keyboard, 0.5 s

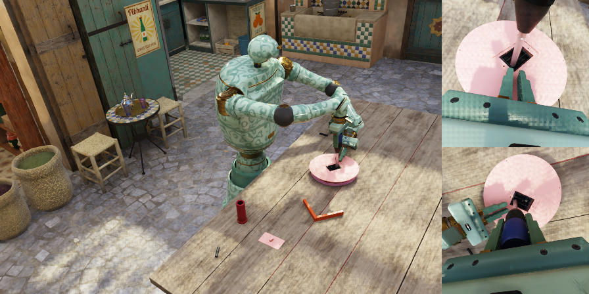R 450 1003 1514, 1 100 0, -64 0 -77, 37. L 471 1121 1548, -52 57 -64, -77 0 64, 10. Base. Camera 1173, -6 54 84, 99 11 0

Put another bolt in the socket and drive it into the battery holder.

R> f4 x17
